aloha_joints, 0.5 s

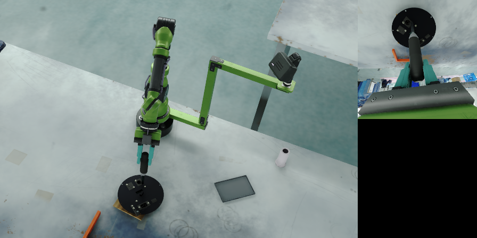R joints -5 -13 11 135 -3 27 -10, 346 102 963, 55 14 -82, -29 96 -2, 31. Camera 1297 494 2383, -64 -19 -75, -37 92 9
[-0.091, -0.222, 0.188, 2.352, -0.061, 0.469, -0.178, 0.33]

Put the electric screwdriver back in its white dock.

[-0.029, -0.226, 0.312, 2.333, -0.198, 0.501, -0.030, 0.00]
